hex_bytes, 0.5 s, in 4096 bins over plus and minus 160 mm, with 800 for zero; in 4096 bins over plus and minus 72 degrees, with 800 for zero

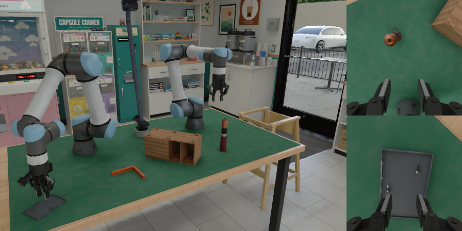R -555 682 993, -3 100 -1, -92 -2 38, 36. L 272 427 1610, 0 100 -1, -98 -1 -19, 40. Camera 758, 0 32 95, 100 0 0

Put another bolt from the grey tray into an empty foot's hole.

98493497981B7E27C892F80180180080080080087B
